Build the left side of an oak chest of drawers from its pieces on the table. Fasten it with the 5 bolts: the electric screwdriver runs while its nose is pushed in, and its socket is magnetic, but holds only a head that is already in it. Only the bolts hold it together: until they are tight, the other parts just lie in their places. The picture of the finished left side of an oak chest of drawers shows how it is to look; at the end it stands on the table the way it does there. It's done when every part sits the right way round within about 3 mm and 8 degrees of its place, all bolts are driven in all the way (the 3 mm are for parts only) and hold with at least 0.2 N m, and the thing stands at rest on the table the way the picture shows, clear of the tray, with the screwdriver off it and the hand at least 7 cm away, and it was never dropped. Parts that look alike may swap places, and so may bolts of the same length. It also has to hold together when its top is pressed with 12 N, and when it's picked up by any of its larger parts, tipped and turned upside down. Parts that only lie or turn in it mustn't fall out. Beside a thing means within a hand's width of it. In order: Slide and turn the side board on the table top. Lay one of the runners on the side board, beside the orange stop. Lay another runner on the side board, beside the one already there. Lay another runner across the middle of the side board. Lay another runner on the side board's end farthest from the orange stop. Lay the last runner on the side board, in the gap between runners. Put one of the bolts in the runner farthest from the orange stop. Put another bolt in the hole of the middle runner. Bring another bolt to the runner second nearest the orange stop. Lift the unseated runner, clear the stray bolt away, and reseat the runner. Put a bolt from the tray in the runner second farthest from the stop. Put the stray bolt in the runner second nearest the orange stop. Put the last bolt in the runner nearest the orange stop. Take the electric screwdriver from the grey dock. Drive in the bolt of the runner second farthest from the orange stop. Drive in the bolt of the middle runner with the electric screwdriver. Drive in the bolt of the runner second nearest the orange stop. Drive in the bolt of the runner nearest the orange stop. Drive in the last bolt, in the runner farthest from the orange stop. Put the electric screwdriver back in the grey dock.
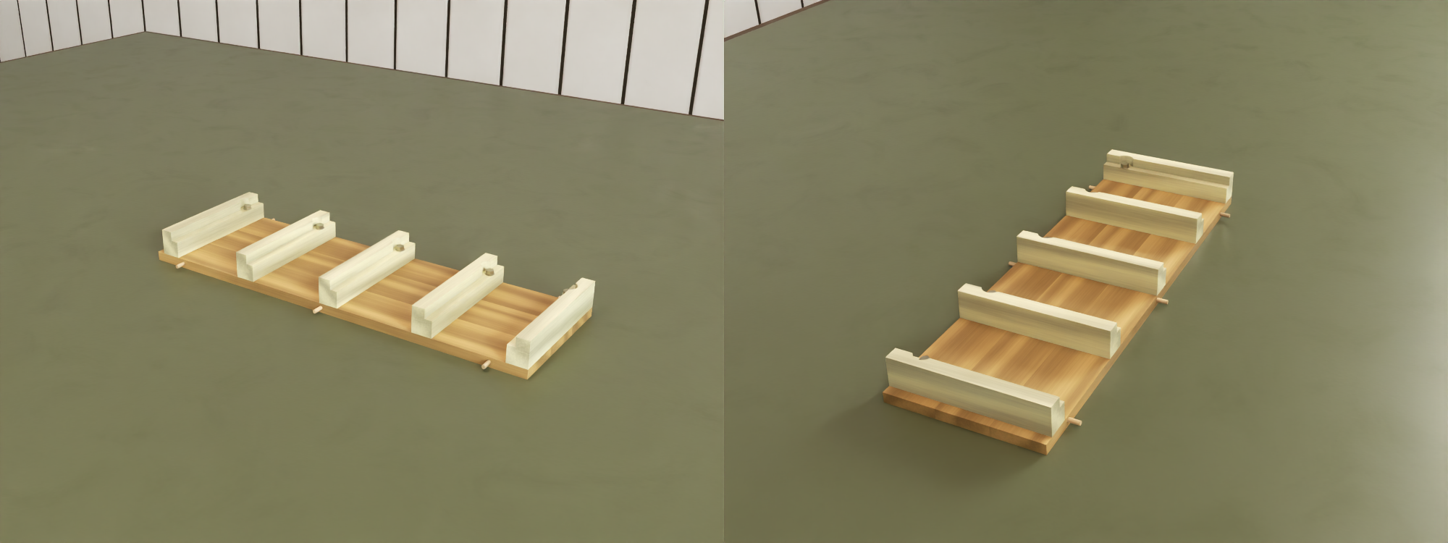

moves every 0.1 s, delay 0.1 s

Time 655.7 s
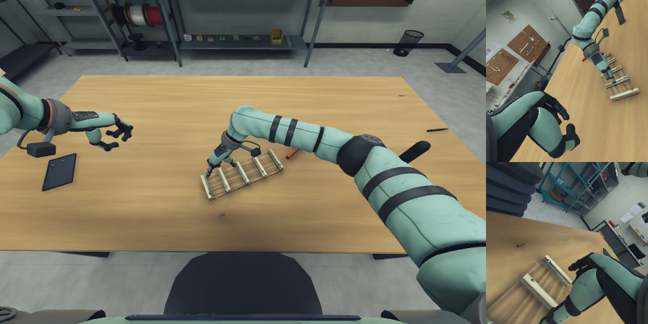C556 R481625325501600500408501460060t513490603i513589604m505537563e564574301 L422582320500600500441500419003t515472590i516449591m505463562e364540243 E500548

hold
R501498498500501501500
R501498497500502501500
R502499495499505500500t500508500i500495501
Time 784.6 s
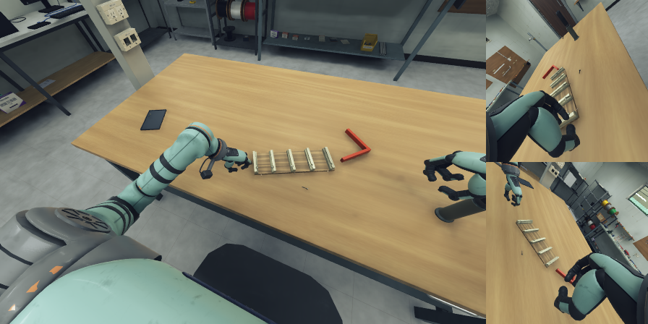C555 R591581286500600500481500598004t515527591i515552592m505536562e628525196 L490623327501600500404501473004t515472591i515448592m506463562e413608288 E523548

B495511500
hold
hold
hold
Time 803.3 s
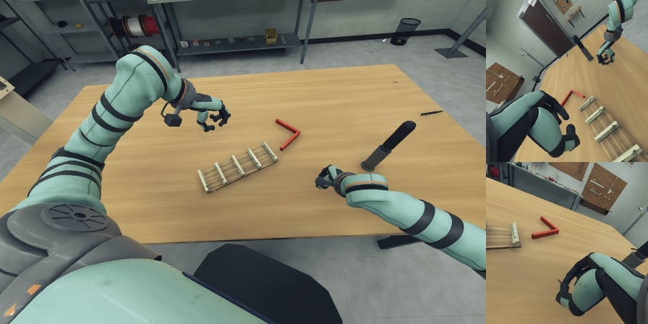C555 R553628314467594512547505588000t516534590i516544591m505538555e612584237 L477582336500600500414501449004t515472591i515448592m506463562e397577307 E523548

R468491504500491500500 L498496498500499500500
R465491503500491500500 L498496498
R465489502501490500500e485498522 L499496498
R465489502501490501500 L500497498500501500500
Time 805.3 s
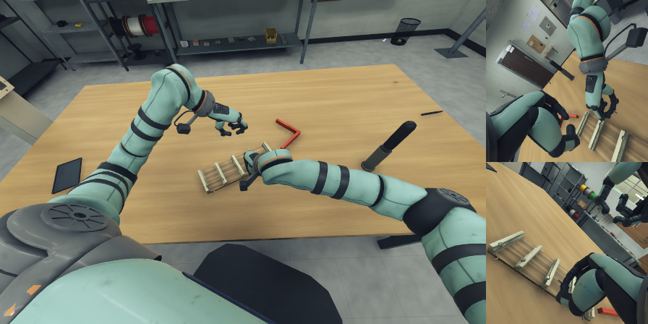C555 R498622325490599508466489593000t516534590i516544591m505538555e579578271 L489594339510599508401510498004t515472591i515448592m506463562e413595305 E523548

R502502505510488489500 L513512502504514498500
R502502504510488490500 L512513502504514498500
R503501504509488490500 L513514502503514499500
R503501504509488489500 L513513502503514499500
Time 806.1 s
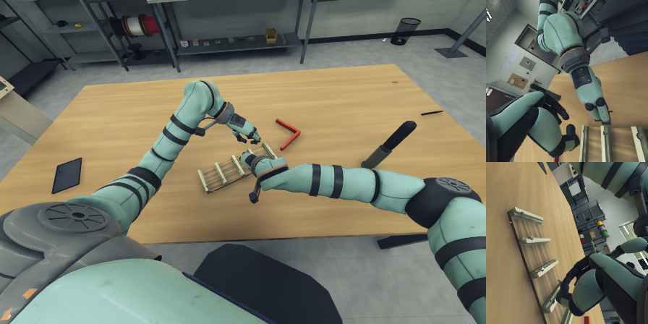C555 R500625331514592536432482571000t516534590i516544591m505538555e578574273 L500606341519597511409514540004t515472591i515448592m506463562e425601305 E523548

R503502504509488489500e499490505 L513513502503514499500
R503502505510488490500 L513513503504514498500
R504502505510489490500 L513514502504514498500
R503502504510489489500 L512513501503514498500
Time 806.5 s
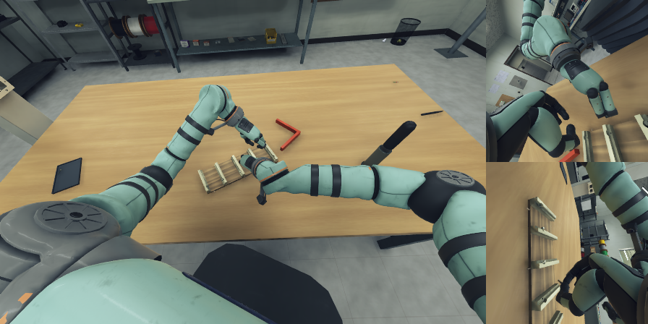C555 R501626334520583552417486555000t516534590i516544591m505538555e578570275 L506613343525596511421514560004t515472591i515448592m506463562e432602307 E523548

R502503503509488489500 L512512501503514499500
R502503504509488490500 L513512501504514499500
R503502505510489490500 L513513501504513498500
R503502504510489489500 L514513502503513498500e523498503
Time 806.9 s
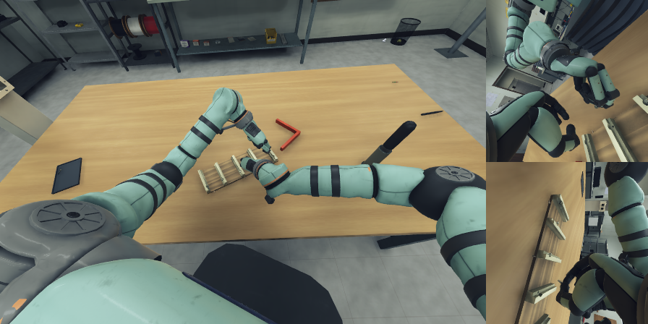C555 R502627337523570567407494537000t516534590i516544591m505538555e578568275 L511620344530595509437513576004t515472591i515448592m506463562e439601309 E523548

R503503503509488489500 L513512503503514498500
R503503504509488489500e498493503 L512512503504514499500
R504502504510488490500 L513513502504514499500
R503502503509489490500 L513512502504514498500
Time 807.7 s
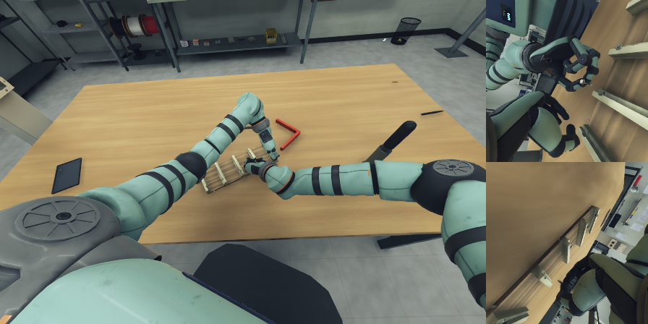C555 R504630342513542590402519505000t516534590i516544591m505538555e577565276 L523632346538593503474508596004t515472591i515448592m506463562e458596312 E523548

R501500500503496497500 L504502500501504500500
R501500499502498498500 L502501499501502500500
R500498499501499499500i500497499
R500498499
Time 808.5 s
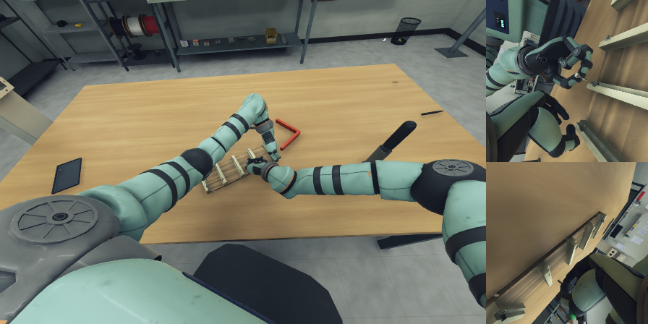C555 R505630343509536593403525500000t516534590i516544591m506538555e577565276 L524634347539592502482506598004t515472591i515448592m506463562e461594313 E523548

hold
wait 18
Rt499503499
hold
hold
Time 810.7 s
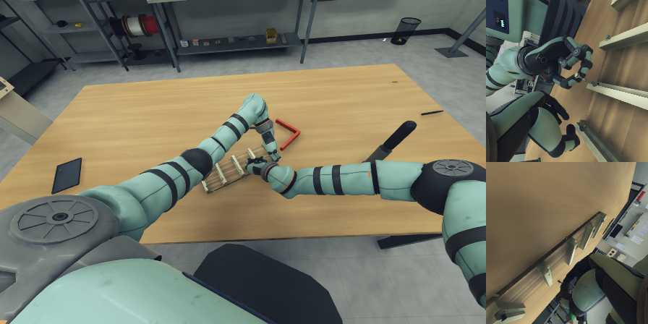C555 R505630343509536593403525500000t515534590i516544591m506538555e577565276 L524634347539592502482506598004t515472591i515448592m506463562e461594313 E523548

hold
hold
Rt501504498i501497498
hold
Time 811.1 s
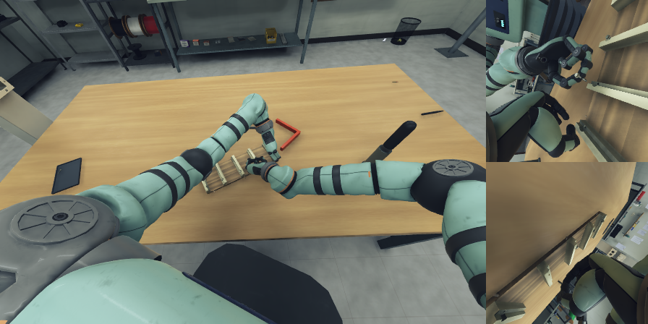C555 R505630343509536593403525500000t515534590i516544591m506538555e577565276 L524634347539592502482506598004t515472591i515448592m506463562e461594313 E523548

hold
hold
hold
hold
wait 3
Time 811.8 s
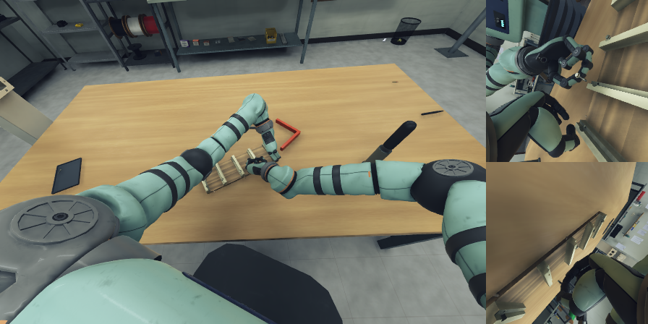C555 R505630343509536593403525500000t515534590i516544591m506538555e577565276 L524634347539592502482506598004t515472591i515448592m506463562e461594313 E523548

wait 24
R500500499
R500502499
R500504498e496502500
R500506498499500500500
R500506498
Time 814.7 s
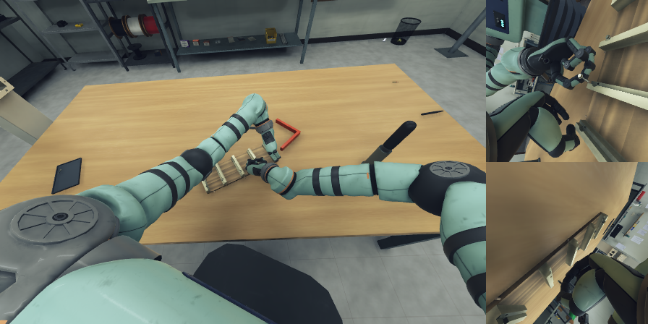C555 R505632343509536593403525500000t515534590i516544591m506538555e577566276 L524634347539592502482506598004t515472591i515448592m506463562e461594313 E523548

R501505498
R501504499
R501503499
R501501498
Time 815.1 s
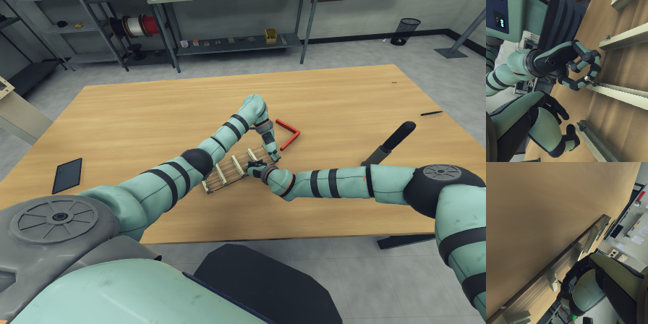C555 R505635343509537592403525499000t515534590i516544591m506538555e576568276 L525635347539592502482506598004t515472591i515448592m506463562e461594313 E523548

R500500499
hold
Rt501503498
hold
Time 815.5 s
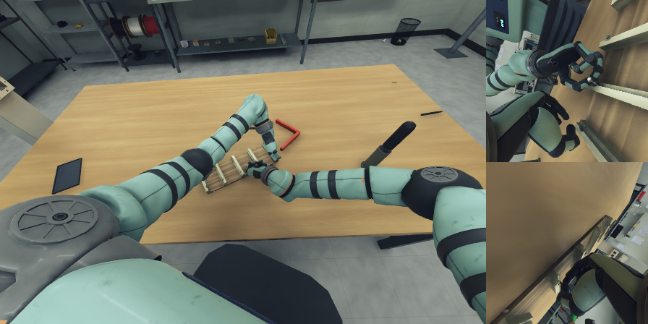C555 R505636343509537592403525499000t515534590i516544591m506538555e576569276 L525635347539592502482506598004t515472591i515448592m506463562e461594313 E523548

hold
hold
hold
hold
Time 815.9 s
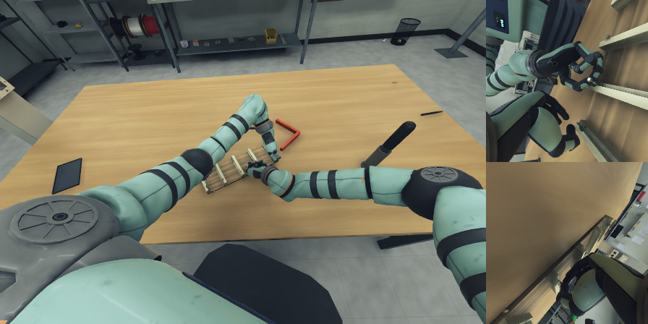C555 R505636343509537592403525499000t515534590i516544591m506538555e576569276 L525635347539592502482506598004t515472591i515448592m506463562e461594313 E523548

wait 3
R500499498i500497499
Rt501503499
R499500499i500498499m500500501
R499500499
R500500498t500502499
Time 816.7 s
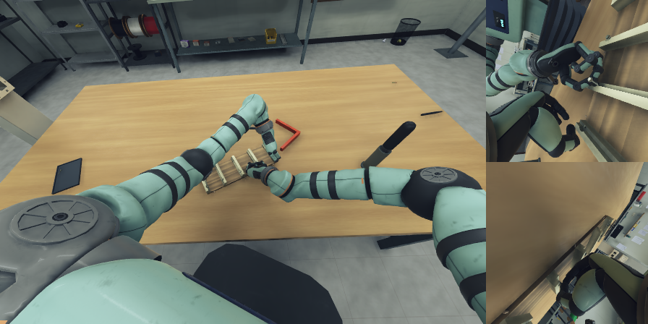C555 R505637343509537592403525499000t516534591i516544592m506537555e576570276 L524635347539592502482506598004t515472591i515448592m506463562e461594313 E523548

Rt499502499m500499501
hold
Rm500500501
Rm500500501
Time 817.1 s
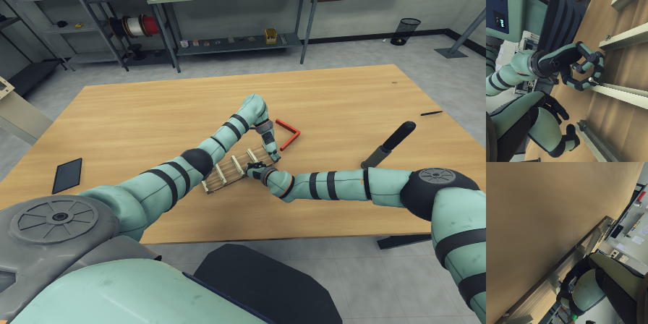C555 R505637342509537592403525499000t515534590i516543591m506537556e576570276 L524635347539592502482506598004t515472591i515448592m506463562e461594313 E523548

hold
hold
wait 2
Rt500501500i500499500
Rt500500499i500499500
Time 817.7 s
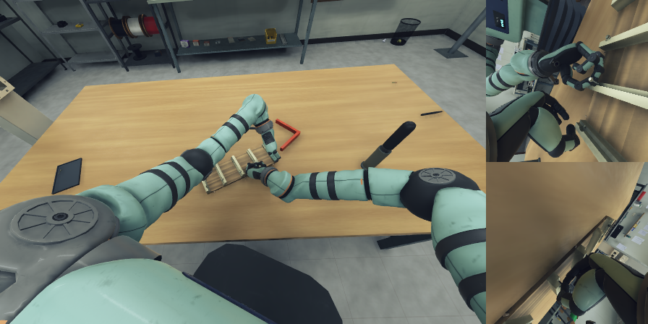C555 R505637342509537592403525499000t515534590i516543591m506537557e576570276 L525635347539592502482506598004t515472591i515448592m506463562e461594313 E523548

Rt500499500i500501500
Rt500498500i500502500
Rt500497500i500504500
Rt500498500m500500502
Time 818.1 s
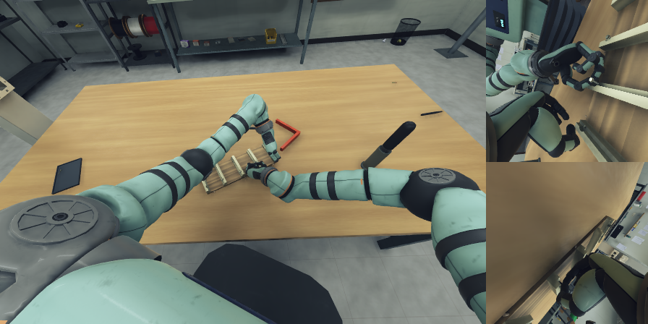C555 R505637342509537592403525499000t515533590i516545591m506537557e576570276 L525635347539592502482506598004t515472591i515448592m506463562e461594313 E523548

Rm500500503
Rm500500504
Rm500500503
R501498499
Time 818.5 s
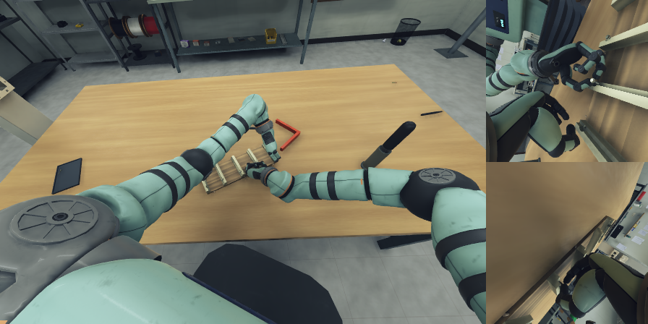C555 R505637342509537592403525499000t515531590i516547592m506537560e576570276 L525635347539592502482506598004t515472591i515448592m506463562e461594313 E523548

Rm500500501
R502498498
Rm500500501
hold
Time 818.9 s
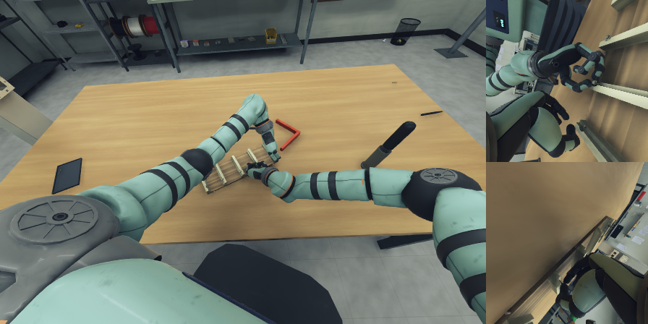C555 R505637342509537592403525499000t515531590i516547592m506537562e576570275 L525635347539592502482506598004t515472591i515448592m506463562e461594313 E523548

R500498499t500496500i499504500
hold
R499495499
R499490497
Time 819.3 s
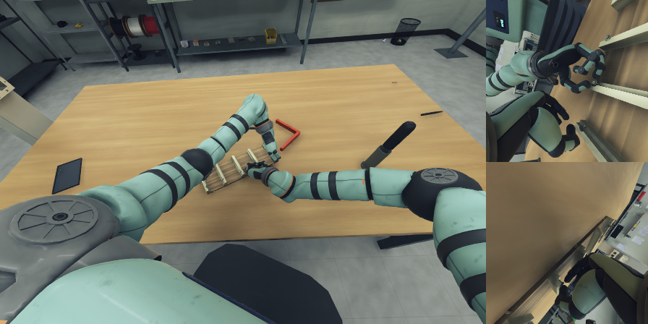C555 R505637342509537592403525499003t515528590i515550592m506537562e576570275 L524635347539592502482506598004t515472591i515448592m506463562e461594313 E523548

R500486495
R500482495
R499483495
R500487496
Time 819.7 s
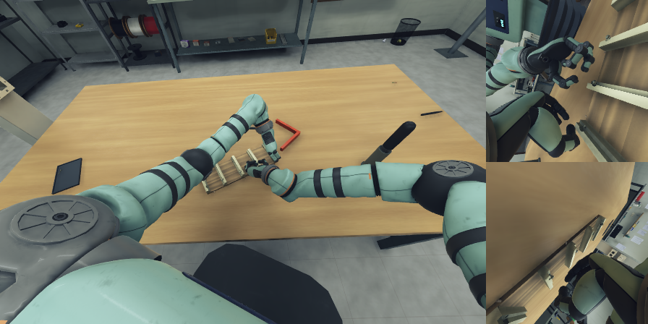C555 R505631341509537592403525499004t515527590i515551592m506537562e578565276 L524635347539592502482506598004t515472591i515448592m506463562e461594313 E523548

R500491497
hold
hold
hold
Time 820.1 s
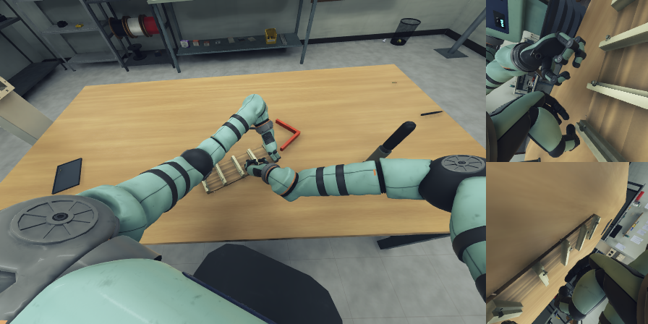C555 R505628340509537592403525499004t515527590i515551592m506537562e578563277 L524635347539592502482506598004t515472591i515448592m506463562e461594313 E523548

hold
hold
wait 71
B500502501
B499508503
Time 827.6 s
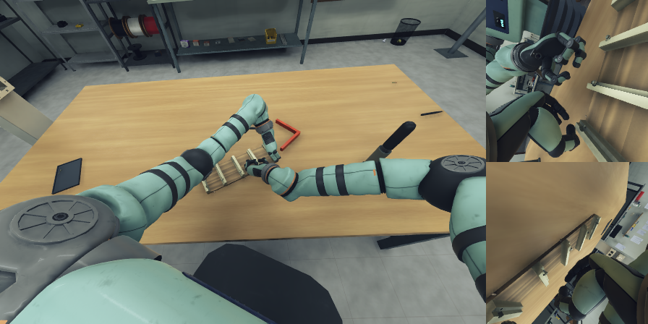C555 R505628340509537592403525499004t515527590i515551592m506537562e578563277 L524635347539592502482506598004t515472591i515448592m506463562e461594313 E523548

B497516507
B496523510
R496499500500501499500 B495530513
B494536515
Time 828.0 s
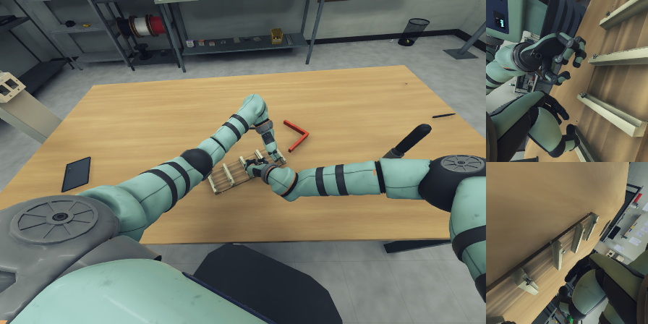C555 R504628340509537592403525500004t515527590i515551592m506537562e579563276 L524635347539592502482506598004t515472591i515448592m506463562e462594313 E523548

B493542518
B492548521
B491553523
B490557525
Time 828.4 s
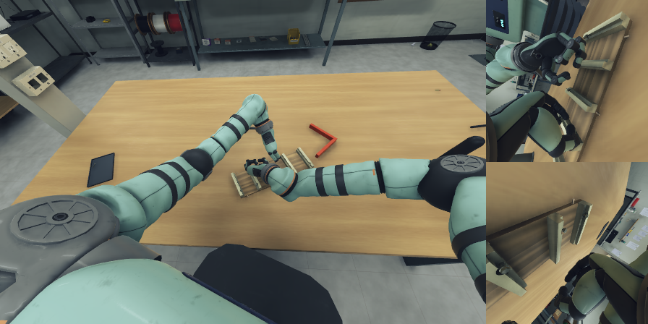C555 R505628340510537592403525500004t515527590i515551592m506537562e581563275 L524635347539592502482506598004t515472591i515448592m506463562e464594312 E523548

B489561527
B488564528
B488566528
B488568529
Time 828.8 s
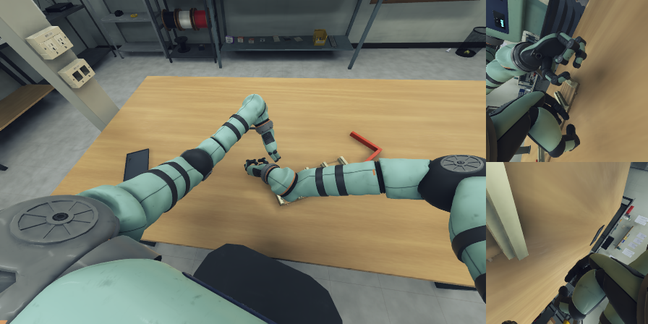C555 R505628340510537592403526500004t515527590i515551592m506537562e578563277 L524635347539592502482506598004t515472591i515448592m506463562e461594313 E523548

B488569530
B488569530
B488568529
B488566529
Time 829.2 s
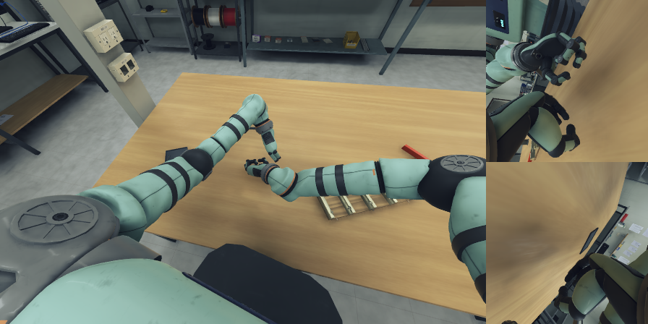C555 R505628340510537592403526500004t515527590i515551592m506537562e583563274 L525635347539592502482506598004t515472591i515448592m506463562e466594312 E523548

B488564528
B489561526
B490557524
B491552523
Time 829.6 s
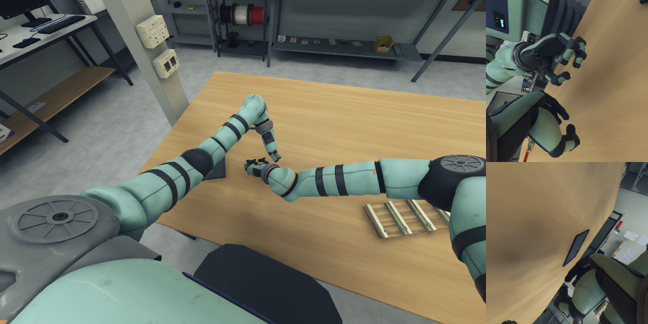C555 R505628340510537592403526500004t515527590i515551592m506537562e583563275 L525635347539592502482506598004t515472591i515448592m506463562e466594312 E523548

B492547521
B493541518
B494535515
B495528512
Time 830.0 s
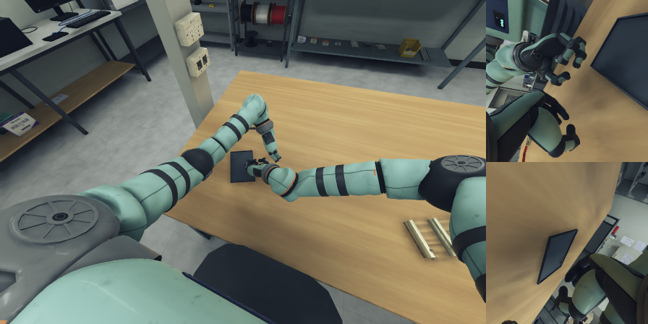C555 R506628340510537592403526500004t515527590i515551592m506537562e582563275 L525635347539592502482506598004t515472591i515448592m506463562e465594312 E523548

B496522509
B498515506
B499507503
hold
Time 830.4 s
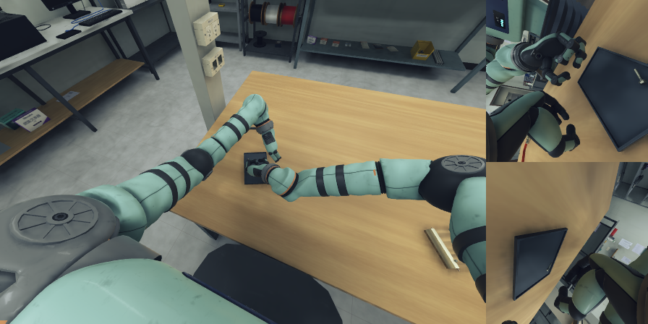C555 R506628340510537592403526500004t515527590i515551592m506537562e580563276 L525635347539592502482506598004t515472591i515448592m506463562e463594312 E523548

hold
hold
hold
hold
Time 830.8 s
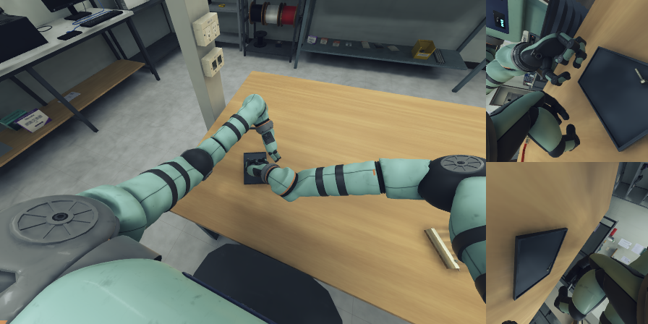C555 R505628340510537592403525500004t515527590i515551592m506537562e578563277 L524635347539592502482506598004t515472591i515448592m506463562e461594313 E523548

R499498499
hold
hold
hold
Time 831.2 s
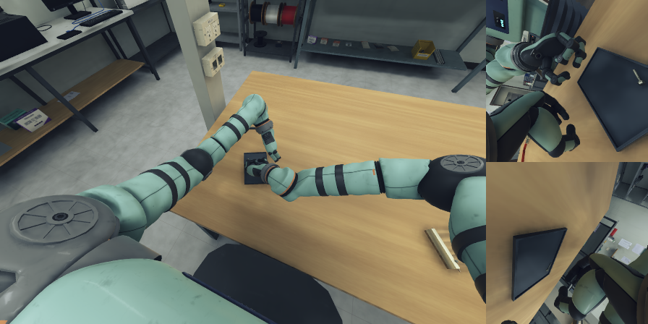C555 R505628340510537592403526500004t515527590i515551592m506537562e578563277 L524635347539592502482506598004t515472591i515448592m506463562e461594313 E523548

hold
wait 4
L498498499499499501500
L496497500499496503500
L494497500498494505500
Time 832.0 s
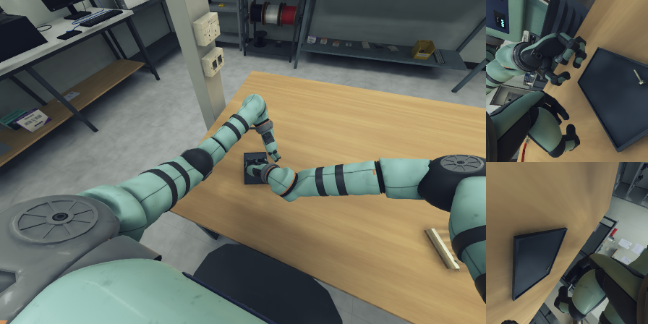C555 R505628340510537592403526500004t515527590i515551592m506537562e578563277 L524635347538592501481507598004t515472591i515448592m506463562e461593313 E523548

L492497501496492506500
L489496502495489508500
L487495502495488509500
L487496502494488509500
